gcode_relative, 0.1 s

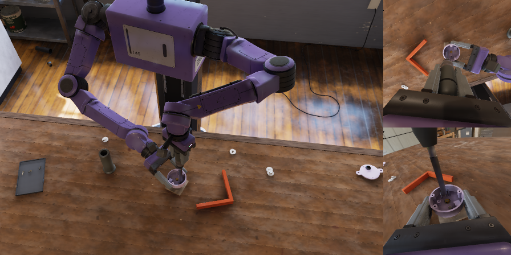R 464 234 803, 34 87 -35, 93 -36 0, 68. L 467 254 963, -1 0 -100, -35 -94 0, 31. Base. Camera 1048 521 1923, -58 -22 -79, -36 93 0

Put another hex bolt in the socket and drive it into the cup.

T1 G91 G1 X0.0 Y0.0 Z0.0 A0.0 B0.0 C0.0 S61.1
T2 G91 G1 X0.5 Y0.5 Z-0.3 A0.0 B0.0 C0.0 S1.1
